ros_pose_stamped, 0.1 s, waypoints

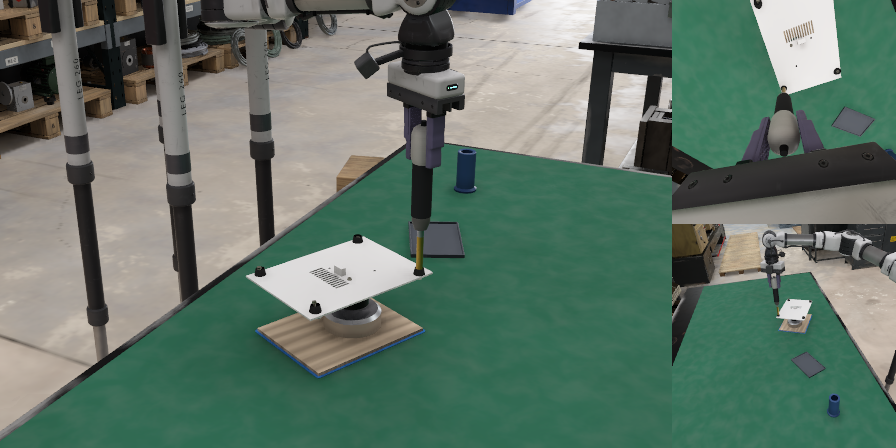R 737 -393 282, 1 1 -100, -87 50 0, 35. Base. Camera 1157 -1437 670, -43 81 -40, 88 47 -1
pose: {position: {x: 0.7366, y: -0.3931, z: 0.2824}, orientation: {x: -0.502, y: 0.865, z: 0.002, w: 0.004}}
gripper: {position: 0.0346}
base: {forward: 0.0000, left: 0.0000, turn_left: 0.000}

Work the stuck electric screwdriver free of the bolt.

pose: {position: {x: 0.7383, y: -0.3939, z: 0.2825}, orientation: {x: -0.502, y: 0.865, z: 0.001, w: -0.002}}
gripper: {position: 0.0248}
base: {forward: 0.0003, left: 0.0001, turn_left: 0.000}
